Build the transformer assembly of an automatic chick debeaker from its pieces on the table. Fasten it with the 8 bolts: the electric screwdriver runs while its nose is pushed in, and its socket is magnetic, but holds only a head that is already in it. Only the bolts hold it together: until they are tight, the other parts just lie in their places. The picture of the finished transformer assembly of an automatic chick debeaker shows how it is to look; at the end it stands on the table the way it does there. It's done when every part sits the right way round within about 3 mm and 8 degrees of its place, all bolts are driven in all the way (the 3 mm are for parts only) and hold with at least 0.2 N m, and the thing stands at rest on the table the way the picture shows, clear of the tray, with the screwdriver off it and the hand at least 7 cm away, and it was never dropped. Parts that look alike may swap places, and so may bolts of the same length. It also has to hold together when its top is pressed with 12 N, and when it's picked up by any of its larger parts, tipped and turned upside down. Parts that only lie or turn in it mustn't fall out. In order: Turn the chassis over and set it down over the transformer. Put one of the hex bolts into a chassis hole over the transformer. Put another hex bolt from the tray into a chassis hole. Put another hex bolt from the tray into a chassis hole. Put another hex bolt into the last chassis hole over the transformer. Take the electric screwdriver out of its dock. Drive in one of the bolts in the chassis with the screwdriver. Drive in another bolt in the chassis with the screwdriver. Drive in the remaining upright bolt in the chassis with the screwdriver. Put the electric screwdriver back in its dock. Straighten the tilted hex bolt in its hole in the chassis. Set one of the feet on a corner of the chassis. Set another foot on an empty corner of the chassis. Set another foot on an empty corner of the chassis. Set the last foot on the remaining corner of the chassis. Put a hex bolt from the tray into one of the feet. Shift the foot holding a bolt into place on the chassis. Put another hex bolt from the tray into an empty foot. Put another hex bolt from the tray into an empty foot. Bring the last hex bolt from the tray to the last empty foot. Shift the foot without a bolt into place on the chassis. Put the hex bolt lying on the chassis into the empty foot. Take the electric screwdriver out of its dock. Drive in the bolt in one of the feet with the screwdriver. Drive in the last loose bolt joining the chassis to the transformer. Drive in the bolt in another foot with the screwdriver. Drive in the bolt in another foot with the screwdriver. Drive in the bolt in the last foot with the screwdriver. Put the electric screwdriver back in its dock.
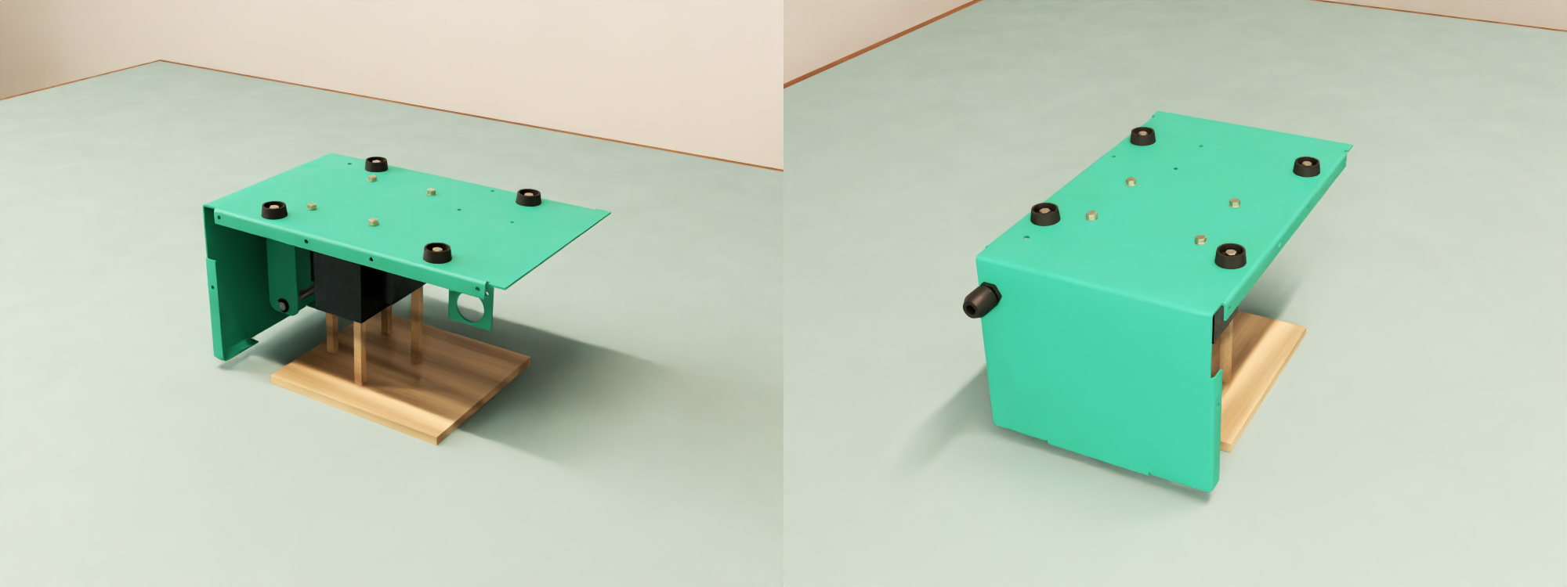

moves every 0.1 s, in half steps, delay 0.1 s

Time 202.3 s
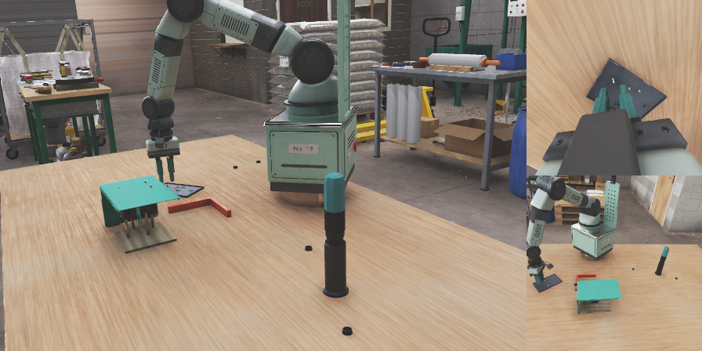C517 R418613622500600500595500530022e451482605

R501516503
R499506502500500500500
hold
hold
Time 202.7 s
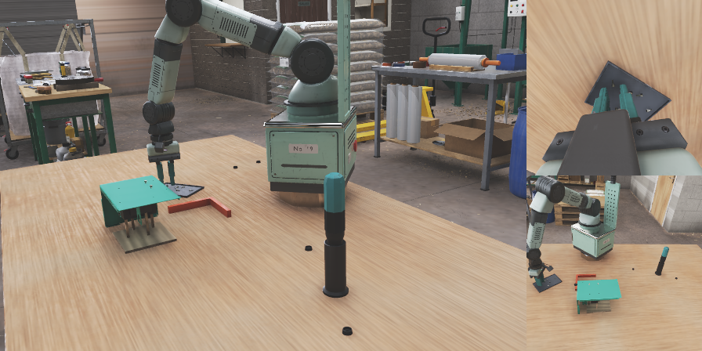C517 R418616623500600500596500529022e450485606

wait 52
R500500500500500500496
hold
R500502500
R501504498500500500496
R501506498
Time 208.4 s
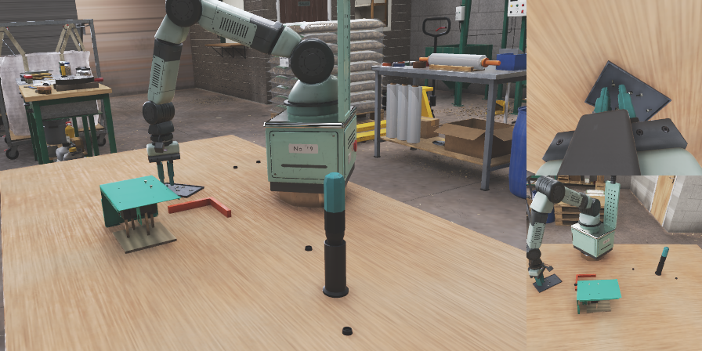C517 R418617623500600500596500529014e450485605

R500508500
R500510500
R500508500
R500504500500500500496
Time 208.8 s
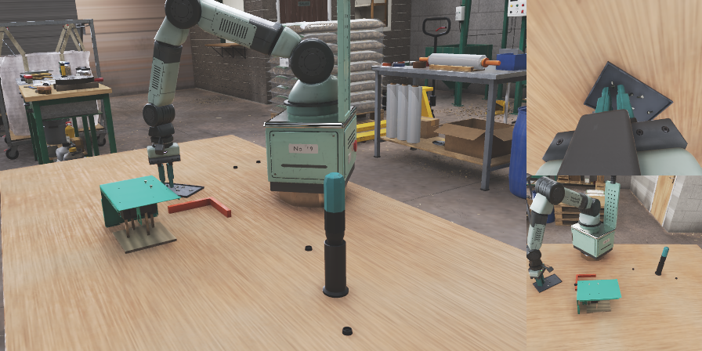C517 R418618623500600500596500529014e449486606

R500502500
R500502500500500500497
hold
R501500498500500500497
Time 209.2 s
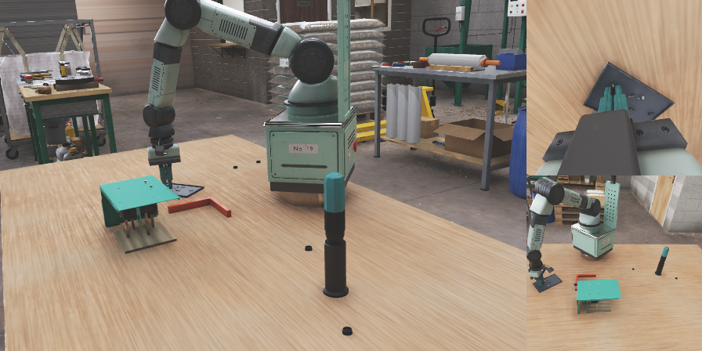C517 R418619623500600500596500529006e449486606

hold
hold
hold
hold
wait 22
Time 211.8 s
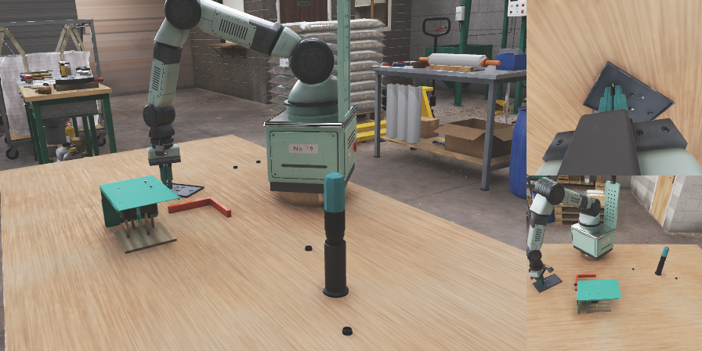C517 R418619622500600500596500529006e449486606

R500498500
R500488500
R500472500
R498454499
R498440492497500498500
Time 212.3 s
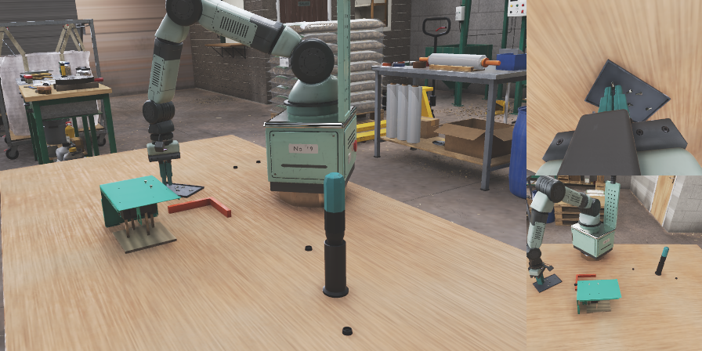C517 R418613622500600500596500529006e451482604

R497422475490500496500
R497414456487500494500
R495414437481500493500
R495420426478500491500
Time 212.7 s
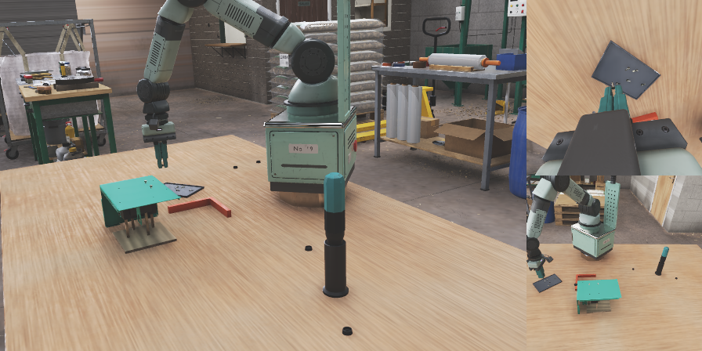C517 R417597615503600493596499529006e456473602

R493428418474500488500
R492436412471500489500
R491442405470502488500
R494452401468500487500
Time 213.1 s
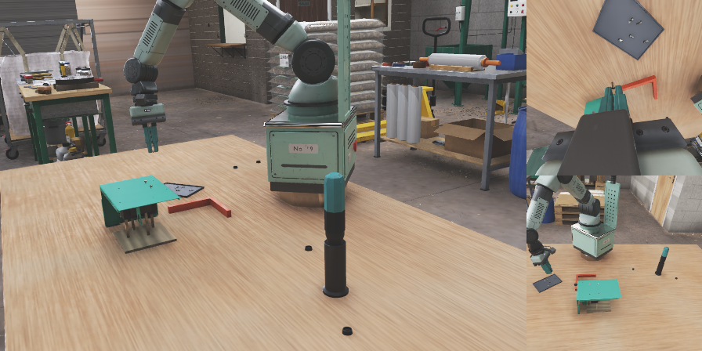C517 R416582597510596473596498529006e462465600

R493462399465500488500
R493470399463500488500
R494478401463498488500
R494486409465498488500
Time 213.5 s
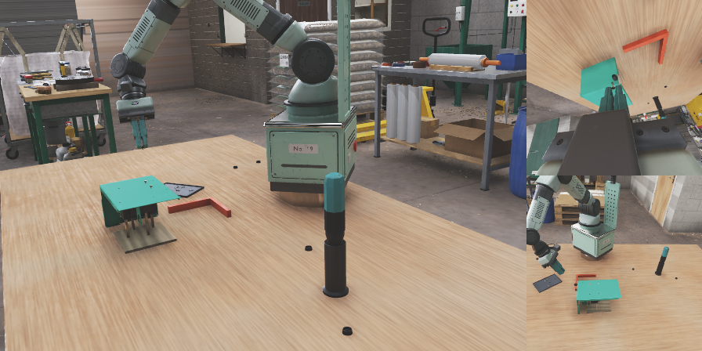C517 R414574575519584450595496530006e461466601

R494494409463498488500
R491498416464498489500
R491498421463498488500
R491496428464498489500
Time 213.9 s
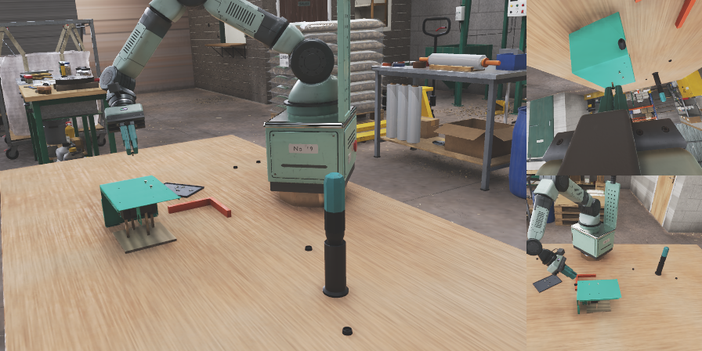C517 R413572555527566430594496534006e455475602

R492494434463498491500
R492490438463498491500
R489490446463498491500
R490498451465498492500
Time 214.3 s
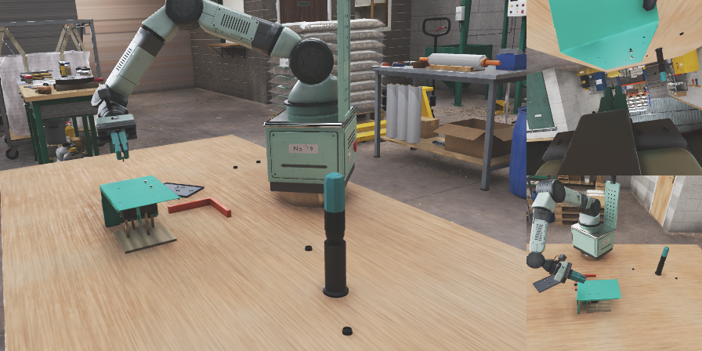C517 R411570541533542416593499536006e449487604

R491526461471498494500
R494548472480498494500
R497550486489500498500
R499544494496500500500
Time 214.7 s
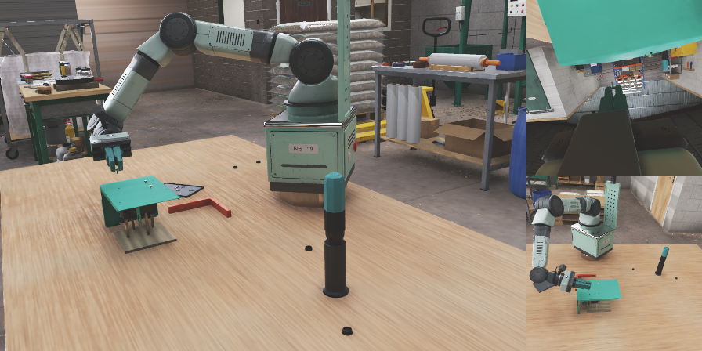C517 R409578533536524410593502538006e442506605

R500534500
R502524501
R500512500
hold
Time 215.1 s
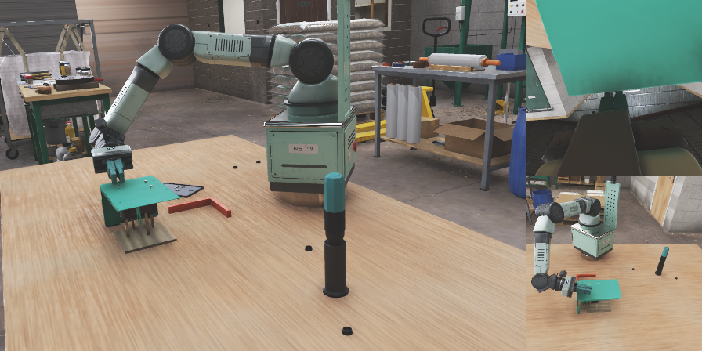C517 R409583533536523410593502538006e442511604

hold
hold
Re500506519
hold
hold
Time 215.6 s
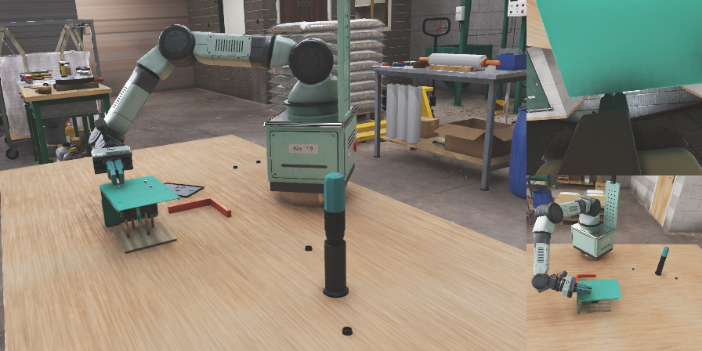C517 R409583533536523410593502537006e442512607

hold
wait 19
R500502500497500501500
R500504500494500501500
R500506500
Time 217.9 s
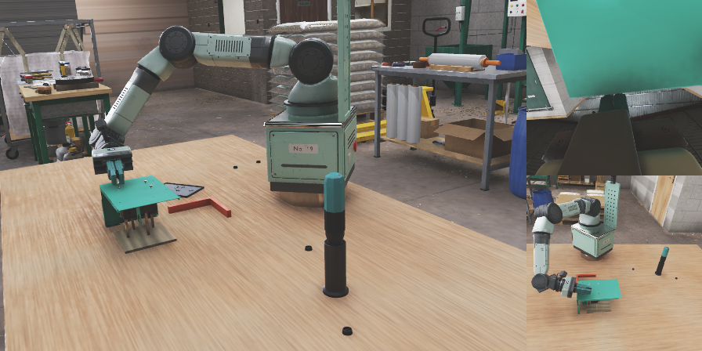C517 R409584533536522409593502538006e442512607

R500504500
R500504500
R500506500
R500506500
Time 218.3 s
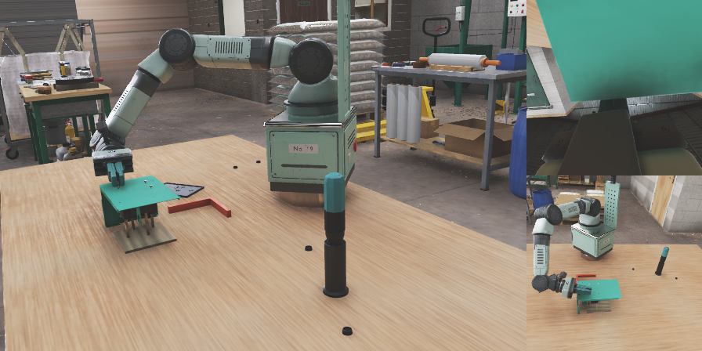C517 R409585533536521409593503538006e441514607

hold
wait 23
R500500500500500500506
hold
hold
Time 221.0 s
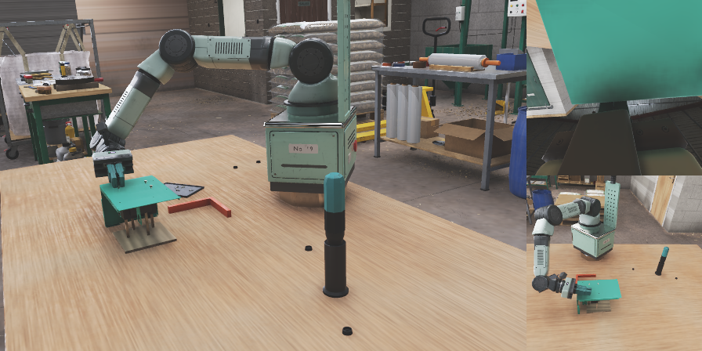C517 R409585533536521409593503538006e441514607

hold
hold
R500498500
R500494500500500500510
R500494500
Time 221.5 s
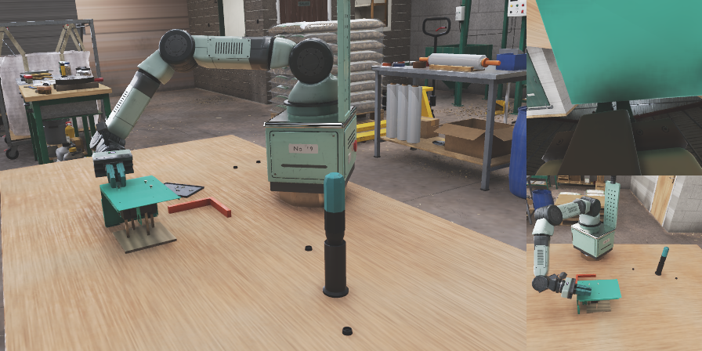C517 R409585533536521409593503538012e441514607

hold
hold
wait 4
Re500506514
hold
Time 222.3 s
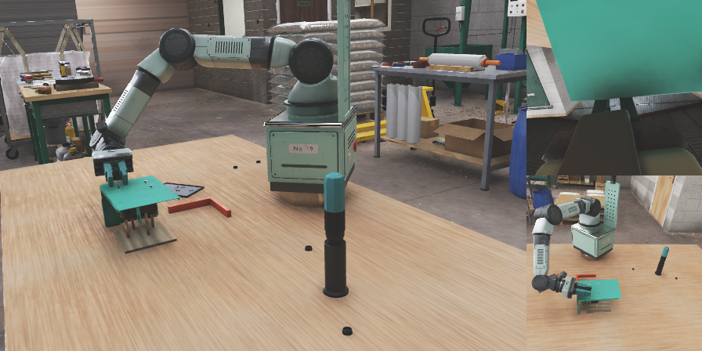C517 R409584533536521409593503538022e441514607

hold
R500500500
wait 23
R500498500
R500490500
R500478500
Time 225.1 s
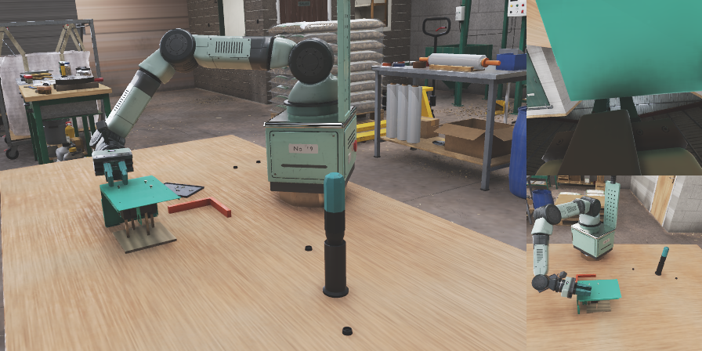C517 R409583533536521409593503538022e442514609

R500462500
R501448503506502499500
R504446509515506495500
R508454514523510491500
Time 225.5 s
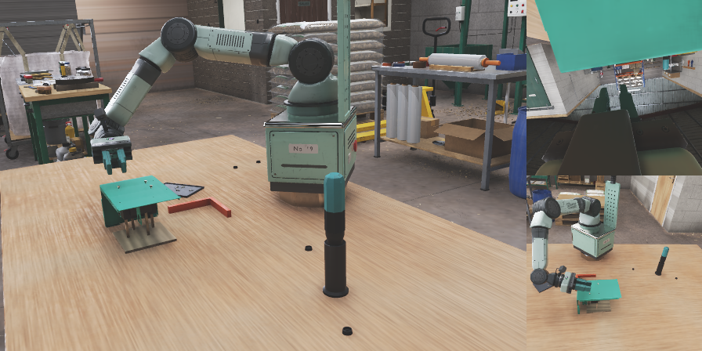C517 R409575534535524409593501536022e443507610

R510474518528512489500
R511492521530512486500
R511502524530514483500
R511508524530514483500
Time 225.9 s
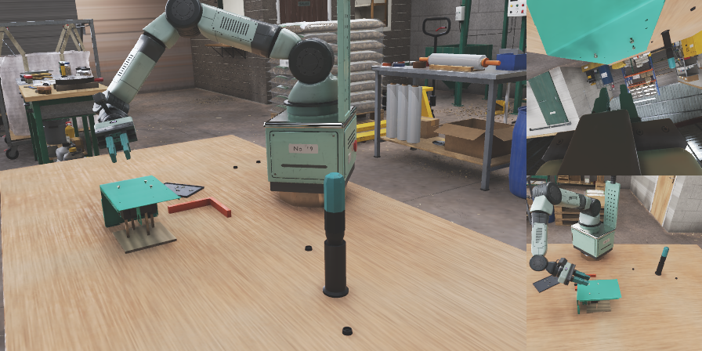C517 R412570538530539413595485526022e448491609

R513510525530516483500
R513508527528516482500
R511506531528518482500
R512506534528518482500
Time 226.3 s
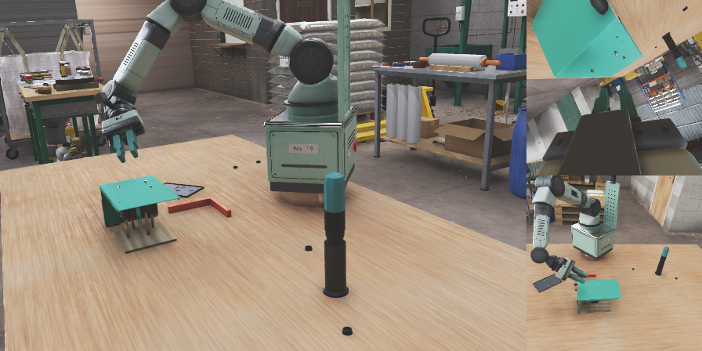C517 R414572544526554420594469509022e452481606

R513502536527518484500
R513502539527520487500
R513500539527520487500
R513500544529520488500
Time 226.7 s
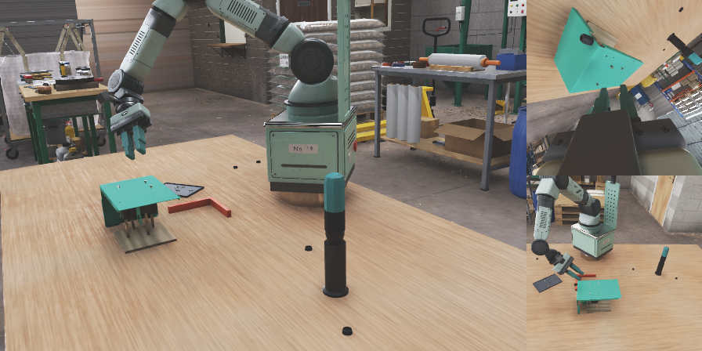C517 R417573553521568430589457485022e458471602

R513502546528522489500
R513504546526522488500
R512506548526524488500
R514506549525524490500
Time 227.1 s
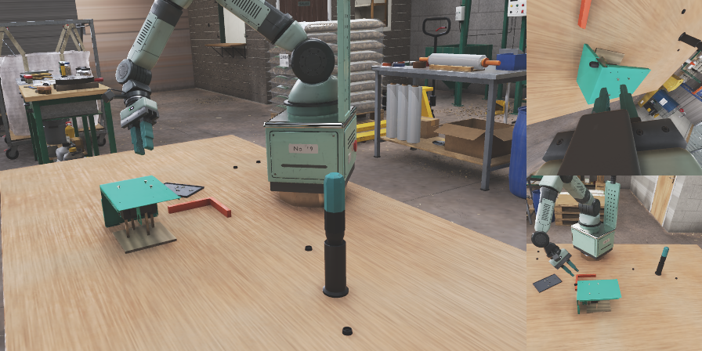C517 R420573562517579441582455464022e462465600

R515510552526524493500
R515512555526524493500
R514514556526526493500
R514518556526526493500
